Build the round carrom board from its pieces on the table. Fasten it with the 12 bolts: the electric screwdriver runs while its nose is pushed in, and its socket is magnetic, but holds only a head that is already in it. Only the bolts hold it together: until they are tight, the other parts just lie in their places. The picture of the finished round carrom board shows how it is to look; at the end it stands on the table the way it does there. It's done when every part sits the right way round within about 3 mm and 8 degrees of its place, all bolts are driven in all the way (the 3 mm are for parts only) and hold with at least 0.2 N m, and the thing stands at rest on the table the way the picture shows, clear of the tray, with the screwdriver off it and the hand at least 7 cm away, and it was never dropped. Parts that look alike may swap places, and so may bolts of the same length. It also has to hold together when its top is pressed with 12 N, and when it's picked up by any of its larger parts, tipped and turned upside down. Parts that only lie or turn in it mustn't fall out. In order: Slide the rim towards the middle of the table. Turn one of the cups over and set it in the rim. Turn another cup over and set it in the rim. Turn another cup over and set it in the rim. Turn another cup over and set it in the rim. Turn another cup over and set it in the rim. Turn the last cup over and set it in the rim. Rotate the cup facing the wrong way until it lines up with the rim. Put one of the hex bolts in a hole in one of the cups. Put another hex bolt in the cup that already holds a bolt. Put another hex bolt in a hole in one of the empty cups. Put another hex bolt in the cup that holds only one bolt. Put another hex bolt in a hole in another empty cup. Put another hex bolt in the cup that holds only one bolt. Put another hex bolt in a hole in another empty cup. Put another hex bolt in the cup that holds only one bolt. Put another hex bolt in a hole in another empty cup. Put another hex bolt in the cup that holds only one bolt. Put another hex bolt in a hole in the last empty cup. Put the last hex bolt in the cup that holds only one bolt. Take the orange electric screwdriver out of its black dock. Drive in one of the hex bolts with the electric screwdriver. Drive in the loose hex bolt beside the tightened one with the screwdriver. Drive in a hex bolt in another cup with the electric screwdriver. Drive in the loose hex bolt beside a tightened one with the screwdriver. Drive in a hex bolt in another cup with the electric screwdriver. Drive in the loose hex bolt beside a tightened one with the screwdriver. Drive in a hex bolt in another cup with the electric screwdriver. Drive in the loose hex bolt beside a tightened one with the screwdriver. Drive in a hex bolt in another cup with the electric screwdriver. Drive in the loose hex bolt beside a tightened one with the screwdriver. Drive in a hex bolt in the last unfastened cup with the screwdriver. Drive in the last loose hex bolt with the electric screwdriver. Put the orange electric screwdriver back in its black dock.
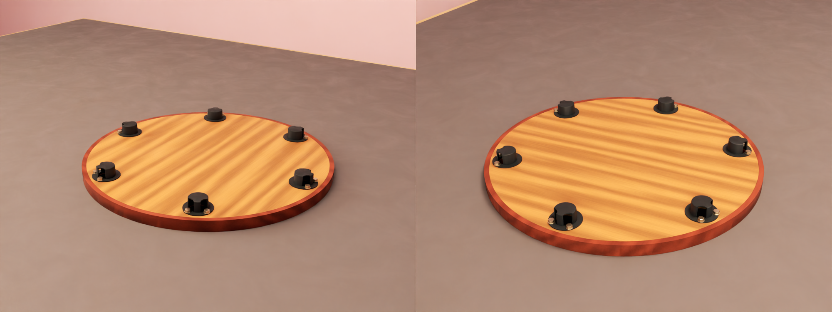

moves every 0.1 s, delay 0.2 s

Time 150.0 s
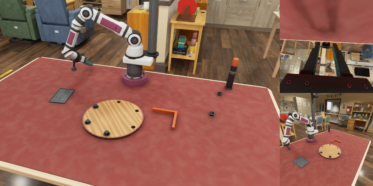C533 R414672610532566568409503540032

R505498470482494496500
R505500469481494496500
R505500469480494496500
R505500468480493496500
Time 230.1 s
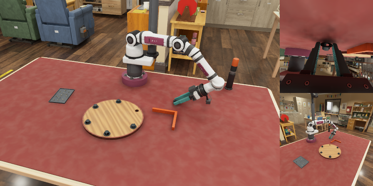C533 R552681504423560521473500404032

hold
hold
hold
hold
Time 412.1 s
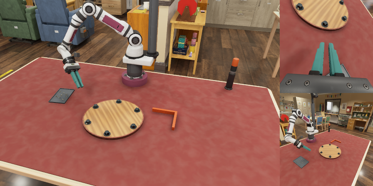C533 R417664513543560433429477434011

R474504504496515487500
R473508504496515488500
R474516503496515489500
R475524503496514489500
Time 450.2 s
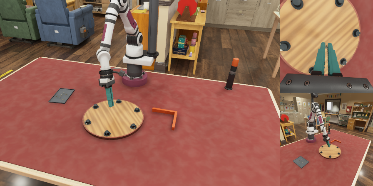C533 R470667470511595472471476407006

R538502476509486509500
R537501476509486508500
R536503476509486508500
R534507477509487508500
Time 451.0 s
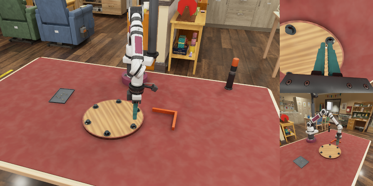C533 R498671451494600500511501401006

R501508499
hold
hold
hold
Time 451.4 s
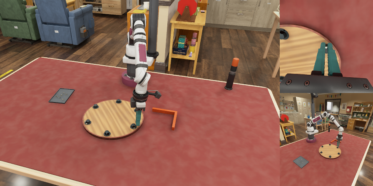C533 R500677450493600501513502401006

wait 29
R500501500
R500502500
R500503500
R500503500
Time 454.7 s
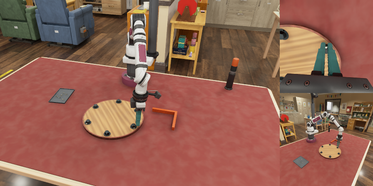C533 R499677450493600501513502401006

R500502500
R500502499
R500502499
hold
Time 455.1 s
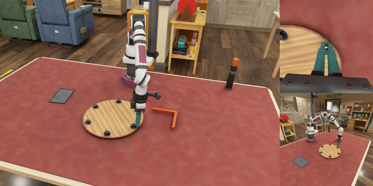C533 R499678450493600501513502401006

R499501500
hold
hold
R499500500
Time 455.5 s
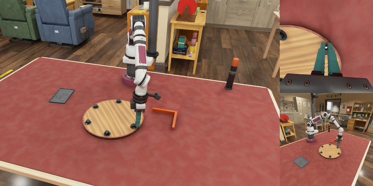C533 R499678450493600501513502401006

hold
hold
R499500499
R499501499
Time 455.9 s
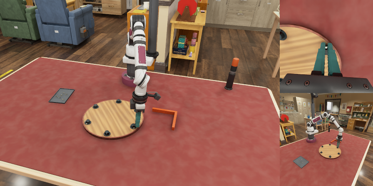C533 R499678450494600501513502401006

R500501500
hold
R501501500
hold
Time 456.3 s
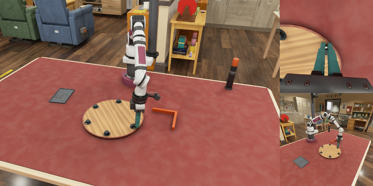C533 R499679450493600501513502401006

hold
hold
hold
hold
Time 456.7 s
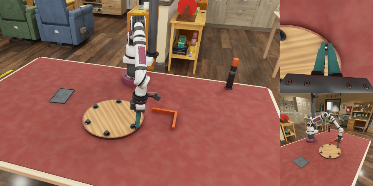C533 R499679450493600501513502401006

hold
hold
hold
hold
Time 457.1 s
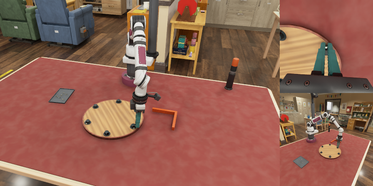C533 R499679450493600501513502401006

hold
hold
hold
hold
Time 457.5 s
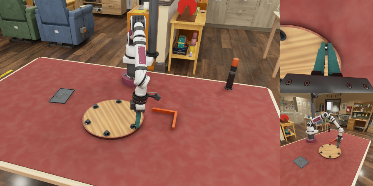C533 R499679450493600501513502401006

hold
hold
R500501500
R501502500
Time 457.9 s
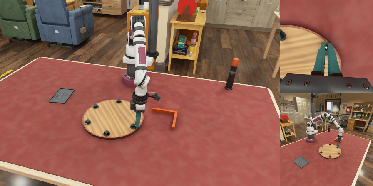C533 R499679450493600501513502401006

R500502500
R499501501
R499501500
R499501499
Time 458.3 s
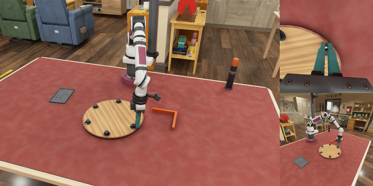C533 R499679450493600500513501401006

hold
hold
R500502499
hold
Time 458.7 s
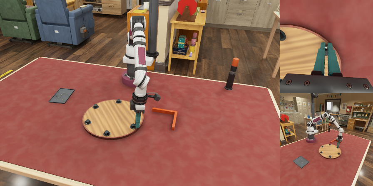C533 R499679450494600501513502401006

R499501500
hold
hold
hold
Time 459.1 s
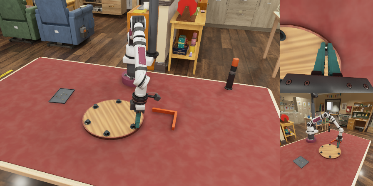C533 R499679450494600501513502401006

hold
hold
hold
R499501500500500501514
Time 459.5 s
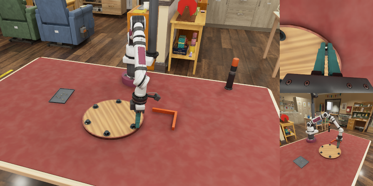C533 R499679450494600501513502401006

R499501500500500501506
hold
hold
hold
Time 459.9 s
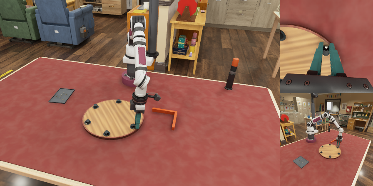C533 R499680450493600501513502401012

hold
hold
hold
hold
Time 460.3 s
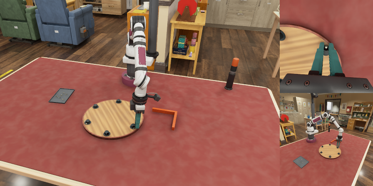C533 R499680450493600501513502401012

hold
hold
hold
hold
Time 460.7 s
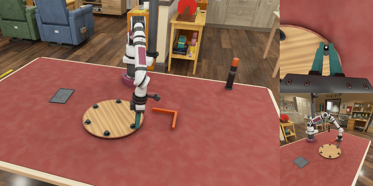C533 R499680450493600501513502401012

hold
hold
hold
hold
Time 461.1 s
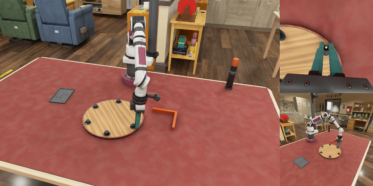C533 R499680450493600501513502401012

hold
hold
hold
hold
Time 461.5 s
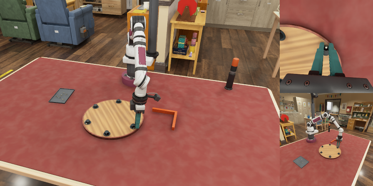C533 R499680450493600501513502401012

hold
hold
hold
hold
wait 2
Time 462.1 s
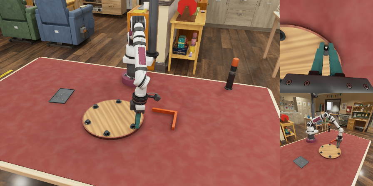C533 R499680450493600501513502401012

hold
hold
hold
hold
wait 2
